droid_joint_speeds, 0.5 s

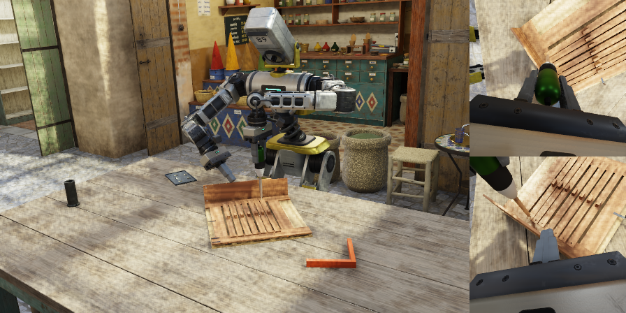R joints 58 18 -61 77 -93 65 -45, 500 57 102, 0 71 -70, 100 0 0, 0. L joints 93 38 -89 100 93 -93 -29, 450 148 179, 0 1 -100, 100 -1 0, 36. Torso joints 364. Base. Camera 1705 1019 677, -75 -59 -30, -60 80 -6

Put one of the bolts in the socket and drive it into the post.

[0.00, 0.00, 0.00, 0.00, 0.00, 0.00, 0.00, 1.00, 0.00, 0.02, 0.00, 0.00, 0.00, 0.00, -0.01, 0.77, 0.000, 0.000, 0.000, 0.000]
